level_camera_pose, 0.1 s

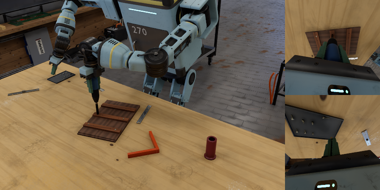R -568 782 1670, -41 91 4, -16 -3 -99, 2. L -246 674 1248, 0 100 0, 63 1 78, 35. Base. Camera 836, -2 50 87, 100 3 0
R358696667459591504484497401002 L438668562500600500563501578035 B500500500

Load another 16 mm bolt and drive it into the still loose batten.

R367693661467595499479491403000 L438668562500600500563500578000
